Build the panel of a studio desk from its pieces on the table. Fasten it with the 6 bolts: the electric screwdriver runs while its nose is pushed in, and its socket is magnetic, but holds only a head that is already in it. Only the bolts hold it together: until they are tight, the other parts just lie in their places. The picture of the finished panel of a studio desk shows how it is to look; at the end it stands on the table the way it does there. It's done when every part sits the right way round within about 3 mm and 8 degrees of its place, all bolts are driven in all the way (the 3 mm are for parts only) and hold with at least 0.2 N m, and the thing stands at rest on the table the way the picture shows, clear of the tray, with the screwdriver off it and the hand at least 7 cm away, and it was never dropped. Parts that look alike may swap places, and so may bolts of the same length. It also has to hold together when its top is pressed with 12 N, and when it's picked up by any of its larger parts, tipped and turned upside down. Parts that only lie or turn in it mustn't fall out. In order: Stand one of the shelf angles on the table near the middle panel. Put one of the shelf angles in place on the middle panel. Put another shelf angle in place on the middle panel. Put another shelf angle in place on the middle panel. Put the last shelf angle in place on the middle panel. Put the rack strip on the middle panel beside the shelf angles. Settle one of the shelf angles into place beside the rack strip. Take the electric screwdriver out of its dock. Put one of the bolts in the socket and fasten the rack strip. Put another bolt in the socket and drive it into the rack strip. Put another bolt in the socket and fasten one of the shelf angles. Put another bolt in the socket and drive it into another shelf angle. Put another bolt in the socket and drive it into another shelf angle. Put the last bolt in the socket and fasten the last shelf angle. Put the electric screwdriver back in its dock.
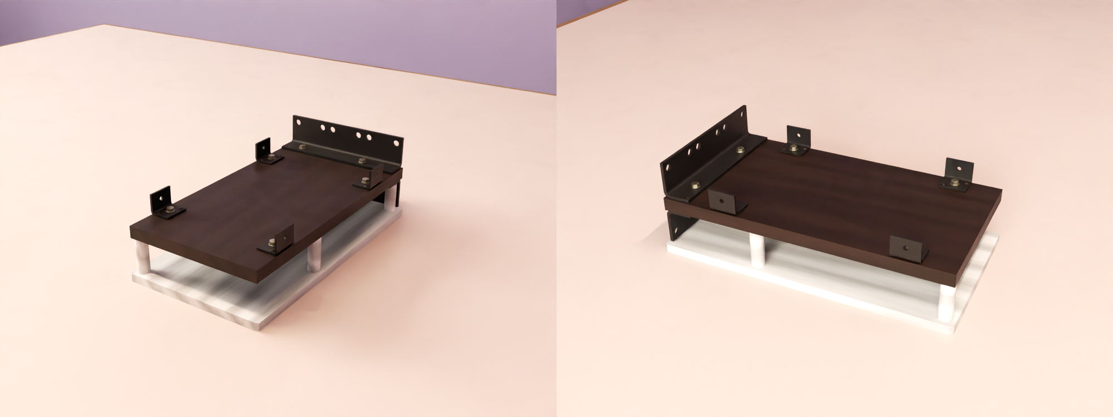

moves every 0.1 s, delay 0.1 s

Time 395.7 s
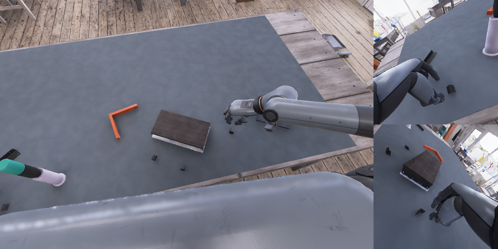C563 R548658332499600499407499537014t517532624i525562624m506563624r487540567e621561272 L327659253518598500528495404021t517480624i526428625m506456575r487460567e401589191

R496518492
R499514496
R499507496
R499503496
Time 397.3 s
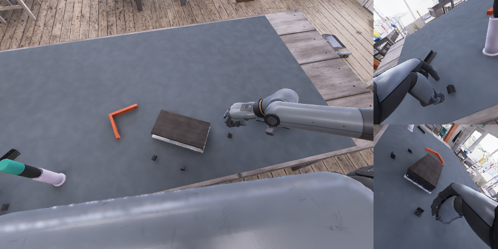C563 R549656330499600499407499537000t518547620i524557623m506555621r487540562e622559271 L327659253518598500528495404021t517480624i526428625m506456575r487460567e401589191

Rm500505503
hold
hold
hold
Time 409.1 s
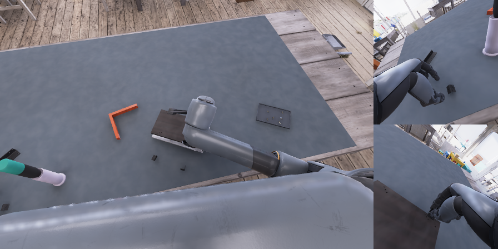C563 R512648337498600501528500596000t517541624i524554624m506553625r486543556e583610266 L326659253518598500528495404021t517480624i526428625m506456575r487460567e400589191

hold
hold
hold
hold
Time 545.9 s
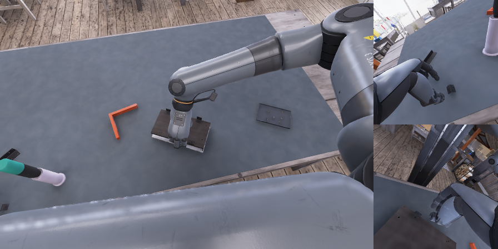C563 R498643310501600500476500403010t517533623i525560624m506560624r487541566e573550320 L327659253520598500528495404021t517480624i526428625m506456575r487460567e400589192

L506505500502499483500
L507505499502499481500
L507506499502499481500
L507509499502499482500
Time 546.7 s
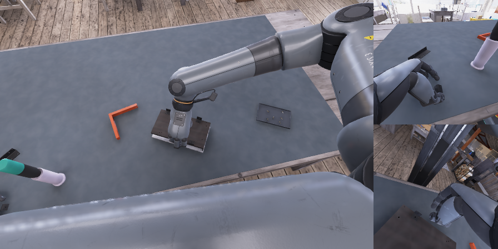C563 R498643310501600500476500403010t517533623i525560624m506560624r487541566e574550319 L332666253557582506527488404021t517480624i526428625m506456575r487460567e390590210

hold
hold
hold
hold
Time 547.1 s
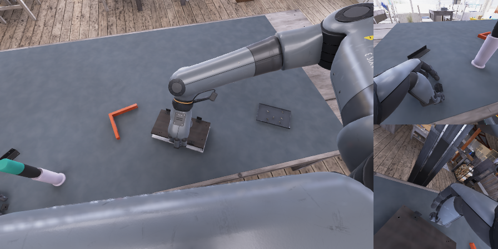C563 R498643310501600500476500403010t517533623i525560624m506560624r487541566e573550320 L332667253557582506527488404021t517480624i526428625m506456575r487460567e390590210

L500501500
L500502500
L500502500
L500502500
L501503499
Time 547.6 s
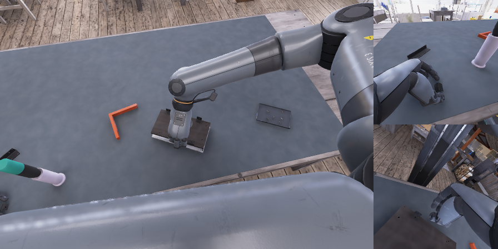C563 R498643310501600500476500403010t517533623i525560624m506560624r487541566e573550320 L332667253557582506527489404021t517480624i526429625m506456575r487460567e390590211

L500500500i500499500
hold
hold
hold
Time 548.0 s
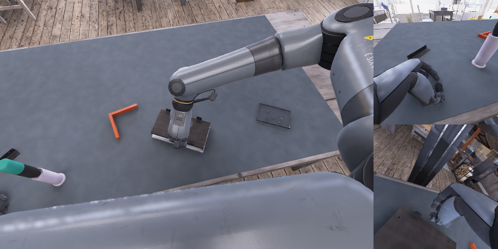C563 R498643310501600500476500403010t517533623i525560624m506560624r487541566e573550320 L332667253557582506527488404021t517480624i526428625m506456575r487460567e390590211

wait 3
L501501499
hold
L501502500
L501503500i500500501
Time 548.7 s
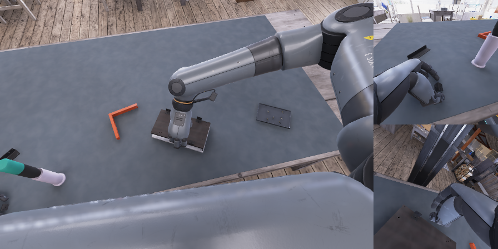C563 R498643310501600500476500403010t517533623i525560624m506560624r487541566e573550320 L332668253557582506527489404022t517480624i526428625m506456575r487460567e390590211

L500500500
Lt499499500
hold
hold
Li500499500
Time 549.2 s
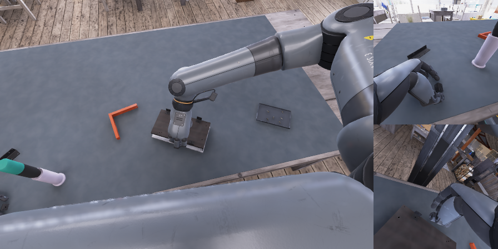C563 R498643310501600500476500403010t517533623i525560624m506560624r487541566e573550320 L332667253557582506527489404021t516479624i526428625m506456575r487460567e390590211

hold
Lt501498500i500503500
Li500504499
Lt500494499i499508498m500500498r500500498
Lt500493499i499508498m500500497r500500497
Lt500493499m500500497r500500497
Li500503500m500500497r500500497
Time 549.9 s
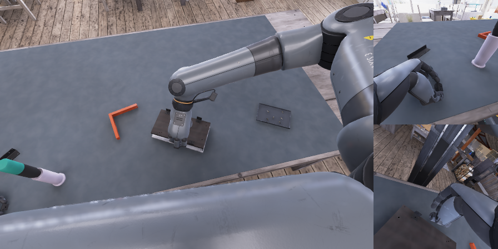C563 R498643310501600500476500403010t517533623i525560624m506560624r487541566e573550320 L332667253557582506527488404010t517473623i525437624m506456572r487460564e390590211

Lt499502500i500496501m500500503r500500503
L500501500t499503501i500495502
Li500495501r500500503
Lt499503501
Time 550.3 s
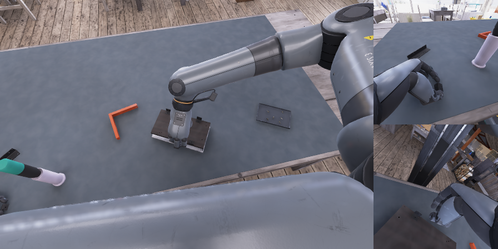C563 R498643310501600500476500403010t517533623i525560624m506560624r487541566e573550320 L332667253557582506527488404013t517474624i525433625m506456575r487460567e390590211

Lt499500500i500501500
Lt499495500i499505500
hold
Lt499494500i499506500
L501501500t499494500i499506500
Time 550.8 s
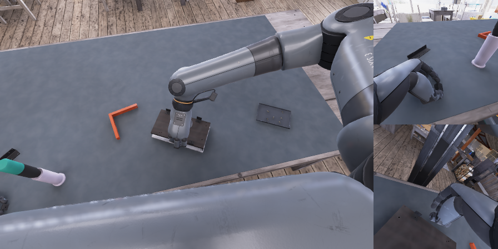C563 R498643310501600500476500403010t517533623i525560624m506560624r487541566e573550320 L332667253557582506527488404010t517472624i525436625m506456575r487460567e389590211

Lt500497499i500502499
Lt500493498i499505498m500500498r500500499
Lt500492497i499506497m500500497r500500497e504508506
Lt500491498i499507498
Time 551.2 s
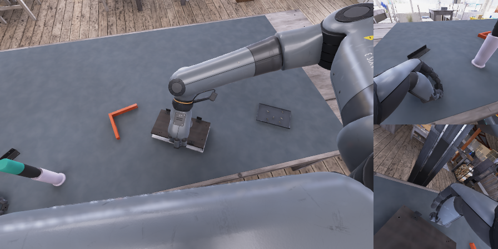C563 R498643310501600500476500403010t517533623i525560624m506560624r487541566e573550320 L332667253557582506527488404008t517471624i525438625m506456574r487460566e390591211

L500500501500500502500m500500497r500500497
L501496501499502509500m500500497r500500497
L503493500499504515500t501492498m500500497r500500497
L504492500500505518500m500500497r500500497
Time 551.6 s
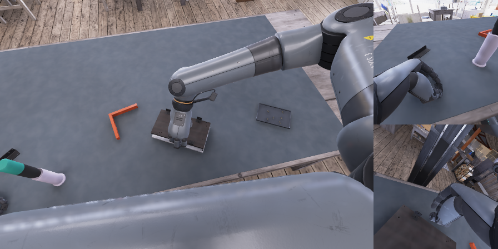C563 R498643310501600500476500403010t517533623i525560624m506560624r487541566e574550319 L332666253550587504526489404006t516470624i525438625m506456570r487460562e396594204

L503493501500505518500m500500497
L503496501500505518500t502493499m500500497r500499498
L503498501501505517500m500500497
L503499500501505517500t503493499r500499499
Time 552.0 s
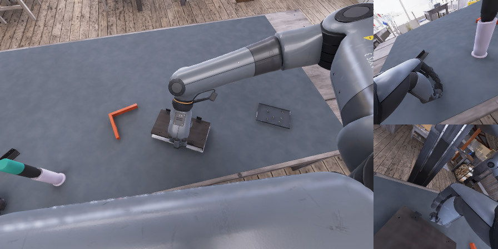C563 R498643310501600500476500403010t517533623i525560624m506560624r487541566e573550320 L333664254524597501520496402006t516470624i525438625m506456566r487459559e405595194

L503499499501505518500t503493498r500499499
L504499499501505518500
L505499500502505518500
L504500501502505517500t501493498
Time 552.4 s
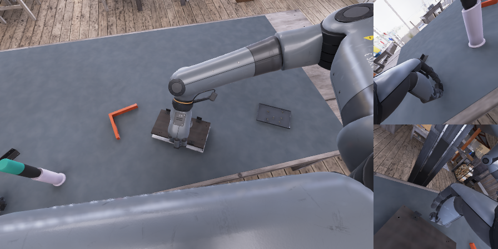C563 R498643310501600500476500403010t517533623i525560624m506560624r487541566e573550320 L333663254498600502513502401006t517470624i525438625m506456565r487458558e414597188

L503501500502505517500
L503502499503505518500
L504502498503505518500
L504501499503505517500
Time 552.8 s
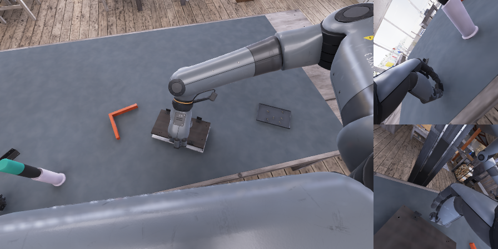C563 R498643310501600500476500403010t517533623i525560624m506560624r487541566e573550320 L334663254471596506504508400006t517470624i525438625m506456565r487458558e424599184

L503501499503506517500
L503502499504506517500
L503503499504505517500
L503503499505505518500t502493499i499508498
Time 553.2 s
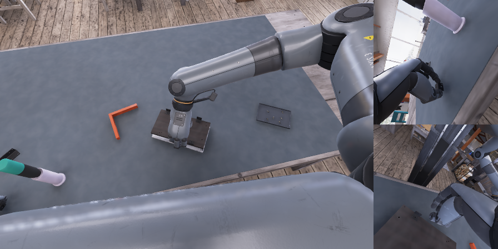C563 R498643310501600500476500403010t517533623i525560624m506560624r487541566e573550320 L335662253448584514493513401006t517470624i525438625m506456565r487458558e432599182

L504503499505505517500
L504505497504504514500e510501498
L503506498503503510500e504499498
Lt502492498
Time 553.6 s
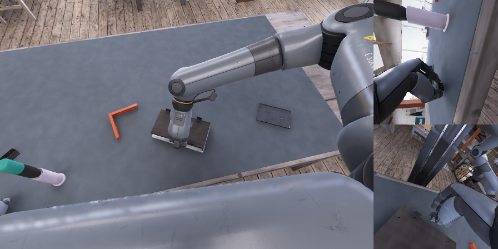C563 R498643310501600500476500403010t517533623i525560624m506560624r487541566e573550320 L337663253432569523484516403007t517470624i525438625m506456565r487458558e436600181

hold
L500501500500500500500
L500501500
hold
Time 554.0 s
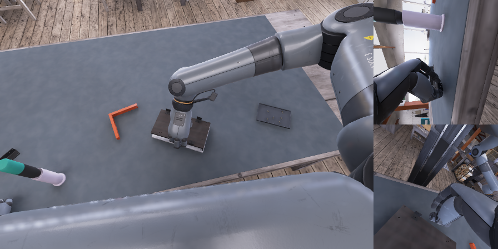C563 R498643310501600500476500403010t517533623i525560624m506560624r487541566e573550320 L337664253430567524483517403006t517470624i525438625m506456565r487458558e436600182

Lt502494499i500506498
Lt501498500i500502500
Lt500501500i500499500
Lt500501500i500499500
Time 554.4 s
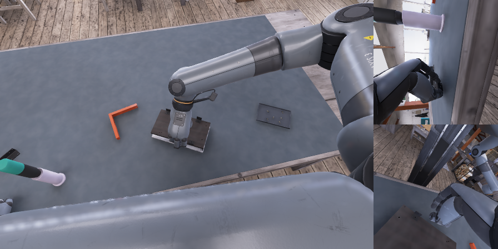C563 R498643310501600500476500403010t517533623i525560624m506560624r487541566e573550320 L337664253430567524483517403008t517471624i525438626m506456565r487458558e436600182

Lt500502500i500498500
Lt500502500i500498500
Lt500505500i500494500m500500502r500500501
Lt500508499i501492499m500501505r500501505
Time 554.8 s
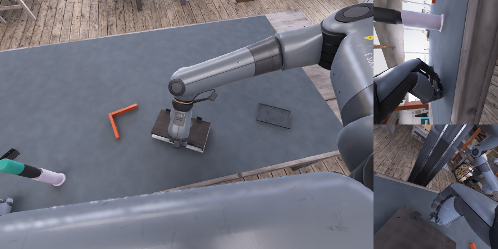C563 R498643310501600500476500403010t517533623i525560624m506560624r487541566e573550320 L337664253430567524483517403012t517474624i525434625m506456565r487458558e436600182

Lt500506499m500500506r500502506
Lm500500506r500501505
Lt500501500i500499500m500500505r500500504
hold
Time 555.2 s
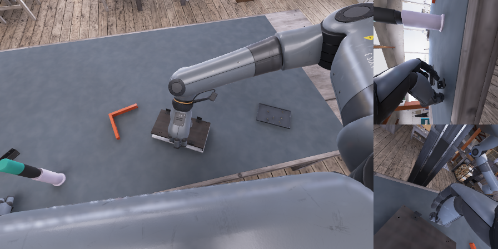C563 R498643310501600500476500403010t517533623i525560624m506560624r487541566e573550320 L337664253430567524483517403021t517480623i526428625m506456573r487460565e436600182

Lm500500502r500500502
hold
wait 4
L500495500
L500485500
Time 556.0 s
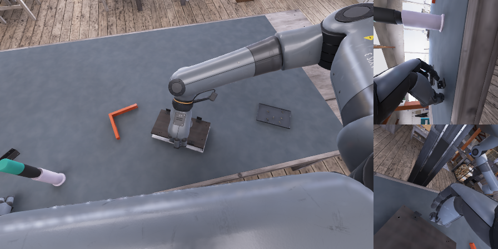C563 R498643310501600500476500403010t517533623i525560624m506560624r487541566e573550320 L337663253430567524483517403021t517480624i526428625m506456575r487460567e436600181

L500478500
L500477499
L500482500
L500491500
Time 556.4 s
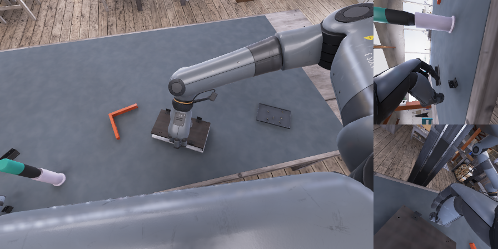C563 R498643310501600500476500403010t517533623i525560624m506560624r487541566e573550320 L337654253430568524483517403021t517480624i526428625m506456575r487460567e436596177

hold
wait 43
Li500499500
Lt500505501i501493502m500500507
Lt500516502i502482502m500494525
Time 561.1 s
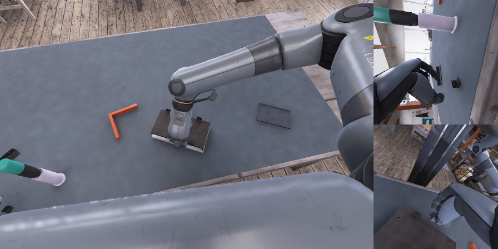C563 R498643310501600500476500403010t517533623i525560624m506560624r487541566e573550320 L337654253430567524483517403022t517480624i526427625m506456575r487460567e437596177

Lt500526500i503473500m500470544
Lt500527497i502475497m500447540
Li502484497m500448523
Lm500464506
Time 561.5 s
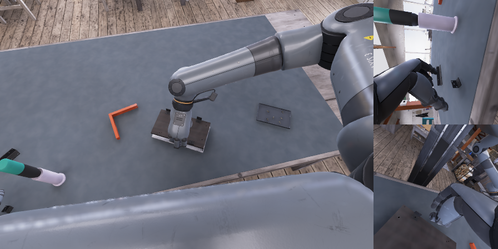C563 R498643310501600500476500403010t517533623i525560624m506560624r487541566e573550320 L337654253430567524483517403083t517507623i529398625m506419623r487460567e437596177

Lm500483500
hold
hold
hold
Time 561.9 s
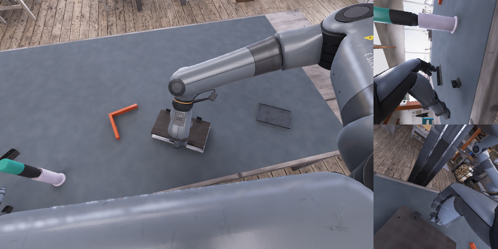C563 R498643310501600500476500403010t517533623i525560624m506560624r487541566e573550320 L337654253430567524483517403096t516513622i529394623m506393625r487460567e437596177

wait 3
R502496500500501500500 L500500500499504498500t500489502i499509502m500504500
R507487501500504500500 L501499500496514495500t500484502i499515502m500510500
R517482503500510500500 L502499500493522492500t500484501i499515501m500512500
R533487506500518500500 L502498500492527490500t500489500i499511500m500512500
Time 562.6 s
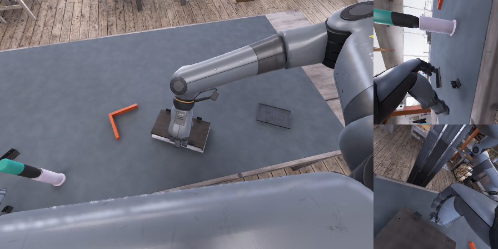C563 R500639310501600500472500404010t517534623i525560624m506560624r487541566e579547318 L337654253437572530470514406081t517500624i528406625m506400625r487460567e429593176

R546493509500524500500e551482475 L502497501492529489500t500489500i499510500m500512500
R550496508499526500500 L502496502491529490500t500487500i499511500m500512500
R549496508499527500500 L502497503490528491500t500485500i499510500m500512500
R547496508500528500500 L502498504489528492500t500489500i499511500m500512500
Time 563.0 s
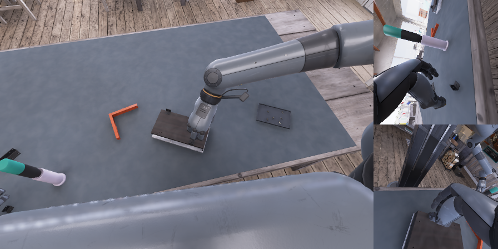C563 R519636313501600499440500420010t517534623i525560624m506560624r487541566e601540304 L339654255464584541435509424052t517486624i527419625m506415625r487460567e409588181

R545497508500528500500e536483459 L502499504487529493500t500491500i499513500m500512500
R543498507500529500500 L502499504487529495500t500491500i499513500m500512500e459484527
R540498507500530500500 L503498504486528496500t500491500i499510500m500513500
R536500505500530500500 L503497504486528498500t500491500i499507500m500512500
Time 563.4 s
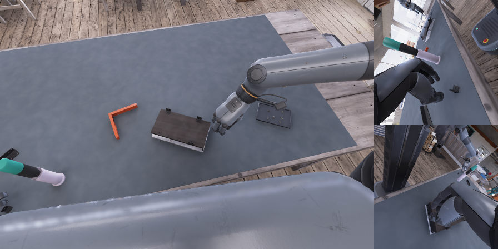C563 R539634316500600499411500454010t517534623i525560624m506560624r487541566e615532286 L341653257488593535410505457025t517474624i525434625m506430625r487460567e393581192

R532502503499530500500 L503498504486528499500t500497499i500505499m500502499
R529502504500530500500 L503499505486529501500t501491497i499507498m500504498r500500498
R525503503500529500500 L503499505486529502500t501486495i499508497m500506497r500500497
R522505502500529499500 L504499505486528503500t501486496r500500497
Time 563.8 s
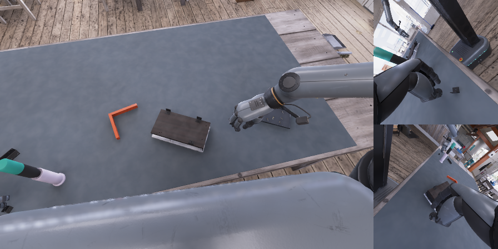C563 R552635318500600499400499499010t517534623i525560624m506560624r487541566e621528271 L343653259500598518400500498008t517464622i524442624m506438624r487460566e383577205

R517505501500527499500 L504500505488524503500i500504499r500500497
R510504500501520500500 L503502503493515502500t501496499r500500497
R506503500501514500500 L502504501496508502500t500510504i500495502m500497503r500500504
R504503500500512500500 L501505500497506501500m500496503
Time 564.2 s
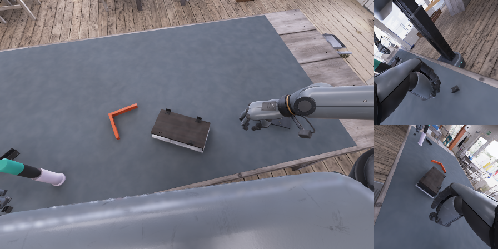C563 R558637318499600499406500533010t517534623i525560624m506560624r487541566e622527264 L345654260500600504404499528000t517456620i524445623m506444622r487460562e381576212

R504503500500512500500 L501504501498505501500r500500504
R504503501501511500500 L501503502498504501500
R503502501501509500500
R502501499500507501500
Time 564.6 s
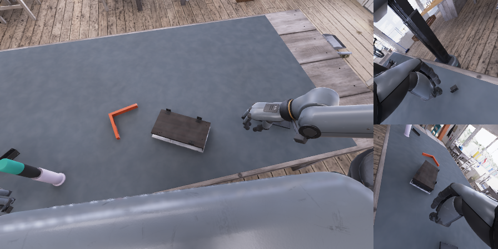C563 R560638318500600499413500549010t517534623i525560624m506560624r487541566e623528262 L345656261498600500406498535009t517466624i525440625m506440625r487460567e380577213

R501500500501506501500
R501500502501505500500
R500502498500505500500e502507496
R501503497500506501500 L500500500
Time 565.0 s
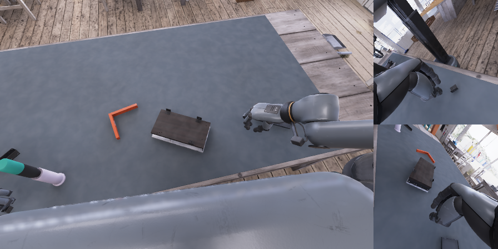C563 R560638318499600499417500556010t517534623i525560624m506560624r487541566e624529261 L345656261498600500406498534009t517466624i525440625m506440625r487460567e380577213

R501503496500506501500e503507494
R501501499501506500500e503507493 Le499497501
R502502498500506500500
R501501500500506501500
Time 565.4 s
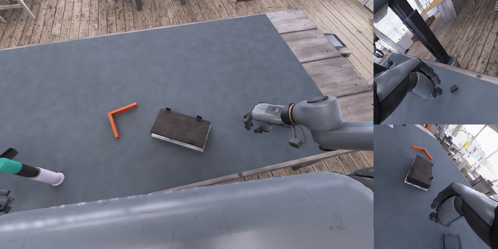C563 R560639317500600499422500563010t517534623i525560624m506560624r487541566e624530259 L345655261498600500406498534009t517466624i525440625m506440625r487460567e380575213

R502504500501509501500e503509491
R503504499501516501500
R504505498500516500500
R502502499500508500500
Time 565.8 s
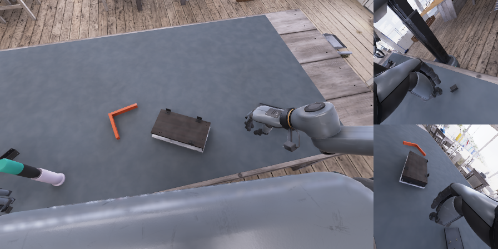C563 R561641316498600499435499576010t517534623i525560624m506560624r487541566e625533256 L345655261498600500406498534009t517466624i525440625m506440625r487460567e380576213

hold
hold
hold
hold
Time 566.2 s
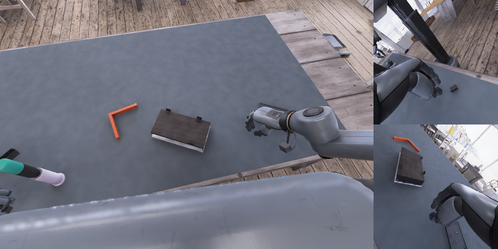C563 R562641316498600499438500578010t517534623i525560624m506560624r487541566e625534255 L345655261498600500406498534009t517466624i525440625m506440625r487460567e380576213

hold
hold
hold
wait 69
L501501498t500502500i500498500m500498500
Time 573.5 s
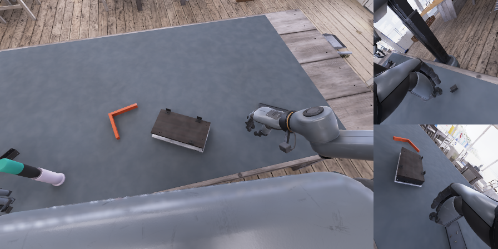C563 R562641317498600499437500578010t517534623i525560624m506560624r487541566e625534256 L345655261498600500406498534009t517466624i525440625m506440625r487460567e380576213

L505505489t500508500i501492500m500493500
L508510480t500513500i501487500m500488500
L508512478t500513500i501487500m500487500
L506513482
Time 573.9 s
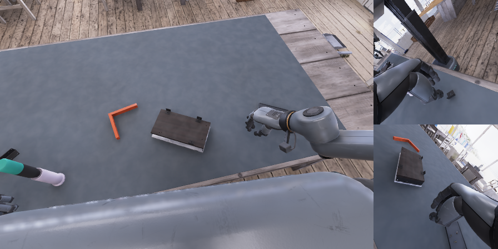C563 R562641317498600499437500578010t517534623i525560624m506560624r487541566e625534256 L348659254498600500406498534032t517477624i526428625m506429625r487460567e382576208

L501513491m500496500
L497511499
L495506503
L493502503
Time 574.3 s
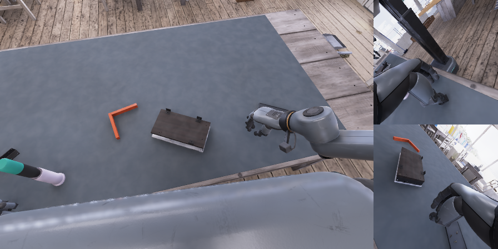C563 R562641316498600499437500578010t517534623i525560624m506560624r487541566e625534255 L348663252498600500406498534040t517481624i526425625m506425625r487460567e382578209

L492500503
L492501503
L493502503
L493502503
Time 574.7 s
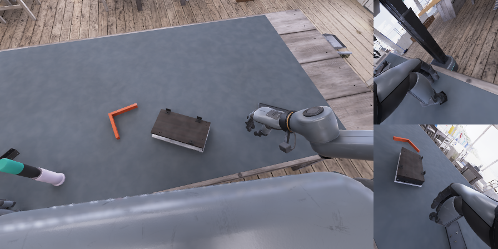C563 R562641317498600499437500578010t517534623i525560624m506560624r487541566e625534256 L344664254498600500406498534040t517481624i526425625m506425625r487460567e382579213

L494498502
L495492503t500495500i500504500m500504500
L497486508t500489500i499510500m500509500
L499483514t500486500i499513500m500512500
